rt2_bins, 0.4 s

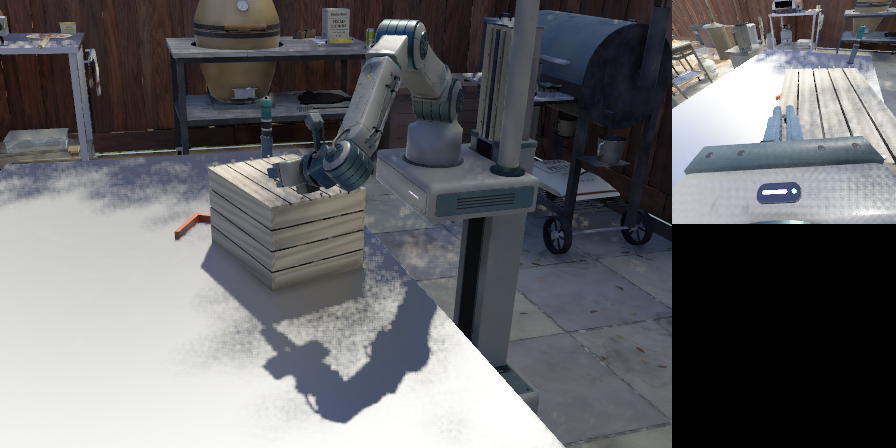R 558 296 253, 37 -88 -29, -92 -39 2, 6. Base. Camera 855 1555 662, -30 -88 -37, -95 31 2

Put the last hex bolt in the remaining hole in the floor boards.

0 140 166 111 110 127 149 255 128 128 128
